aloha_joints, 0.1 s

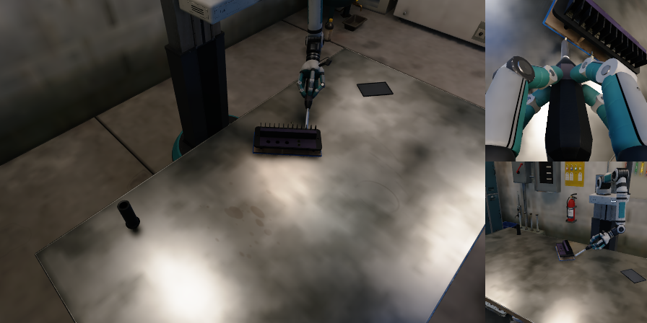R joints -37 70 101 -82 58 -83, 536 95 96, 48 -70 -53, -88 -41 -25, 26, tips 0 -20 145, 19 -6 145, 12 18 146, -13 18 146, -21 -6 145. Torso joints 832. Base. Camera 1103 -917 973, -45 47 -76, 73 69 -1
[-0.648, 1.217, 1.771, -1.427, 1.021, -1.452, 0.17, 0.000, -0.020, 0.145, 0.019, -0.006, 0.145, 0.012, 0.018, 0.146, -0.013, 0.018, 0.146, -0.021, -0.006, 0.145, 0.832, 0.000, 0.000, 0.000]

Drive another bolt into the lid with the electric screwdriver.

[-0.643, 1.215, 1.775, -1.433, 1.021, -1.451, 0.07, -0.003, 0.003, 0.130, -0.012, 0.002, 0.122, -0.019, -0.012, 0.110, 0.012, -0.016, 0.110, 0.015, 0.013, 0.114, 0.832, 0.000, 0.000, 0.000]
